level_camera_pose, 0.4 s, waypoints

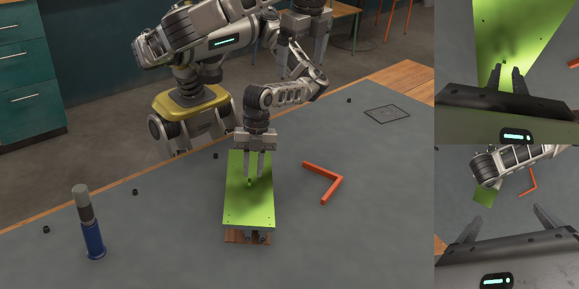R 192 368 824, 0 100 1, 80 0 61, 110. L 102 680 813, -3 96 -27, 100 2 -5, 24. Base. Camera 785, 0 59 81, 100 -1 0
R548592456500600501580500561110 L525670453497596473600502495024 B500500500

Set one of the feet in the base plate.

L542670473492597477598512516024
